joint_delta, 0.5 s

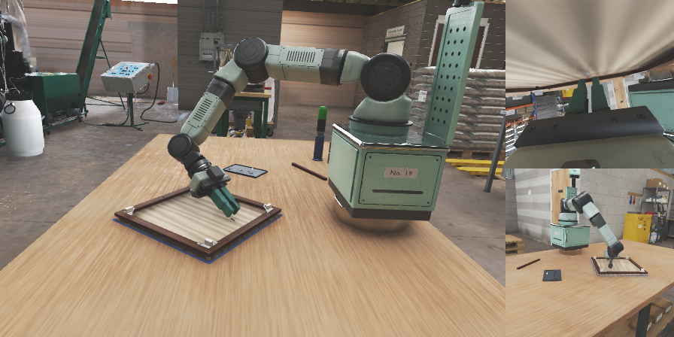R joints 26 82 34 82 -3 70 -140, 383 60 35, -63 56 -54, -67 -75 0, 13. Camera 373 879 396, -4 -96 -29, -100 3 5

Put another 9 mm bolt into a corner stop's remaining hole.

R498512497490496498496487
